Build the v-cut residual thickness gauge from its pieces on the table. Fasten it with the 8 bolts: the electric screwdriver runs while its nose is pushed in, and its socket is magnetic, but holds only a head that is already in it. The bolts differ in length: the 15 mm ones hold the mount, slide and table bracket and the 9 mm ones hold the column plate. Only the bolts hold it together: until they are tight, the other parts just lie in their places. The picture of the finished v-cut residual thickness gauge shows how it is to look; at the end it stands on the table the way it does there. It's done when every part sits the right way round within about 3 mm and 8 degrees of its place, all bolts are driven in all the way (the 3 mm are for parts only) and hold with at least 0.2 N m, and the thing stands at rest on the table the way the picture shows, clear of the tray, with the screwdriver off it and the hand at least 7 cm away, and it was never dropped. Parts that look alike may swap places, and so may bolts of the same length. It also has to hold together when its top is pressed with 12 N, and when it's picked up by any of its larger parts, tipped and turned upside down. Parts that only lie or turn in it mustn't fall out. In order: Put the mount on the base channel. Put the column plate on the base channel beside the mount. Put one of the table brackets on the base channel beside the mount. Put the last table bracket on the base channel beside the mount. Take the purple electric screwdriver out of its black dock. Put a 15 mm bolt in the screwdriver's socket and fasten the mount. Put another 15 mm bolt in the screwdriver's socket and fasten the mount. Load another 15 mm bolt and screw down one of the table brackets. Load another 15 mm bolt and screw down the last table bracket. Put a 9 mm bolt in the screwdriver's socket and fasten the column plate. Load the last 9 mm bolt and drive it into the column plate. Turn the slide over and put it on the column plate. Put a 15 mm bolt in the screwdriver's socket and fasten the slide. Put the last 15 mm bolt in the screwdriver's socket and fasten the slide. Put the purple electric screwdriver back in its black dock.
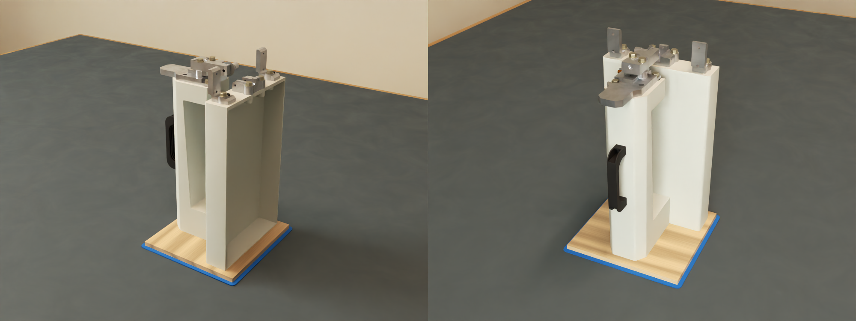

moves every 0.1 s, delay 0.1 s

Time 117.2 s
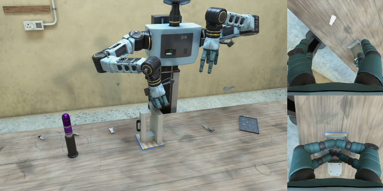C526 R520628476520597510535503407000t519495608i519506608m481515608r481485609e450585518 L577583497500600501455501411112t519566631i519434631m481434631r481566631e636546543

Rt500482502i500518502m500509502r500491501
Rm500509501r500491501
Rm500505501r500494501
Ri500504500
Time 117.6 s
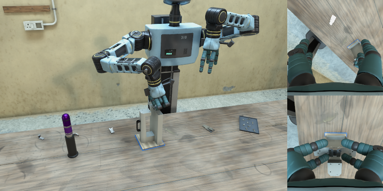C526 R520629476520597510535503407030t519477610i519522610m481524609r481477609e450585518 L577583496500600501455501411112t519566631i519434631m481434631r481566631e636546543

hold
hold
R500497501
R499493501
R498486500
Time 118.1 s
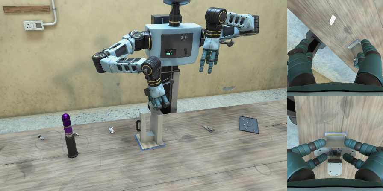C526 R520628476520597510535503407033t519475610i519525610m481525609r481475610e450585518 L577583496500600501455501411112t519566631i519434631m481434631r481566631e636546543

R498482500
R498482500
R499487500
R499492501
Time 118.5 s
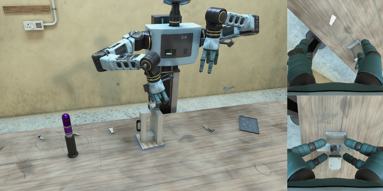C526 R519622476520597510535502407033t519475610i519525610m481525609r481475610e450583518 L577583497500600501455501411112t519566631i519434631m481434631r481566631e636546543

hold
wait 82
R501499501
R505499502499497500500 L505497502
R510499504498494500500 L510494504
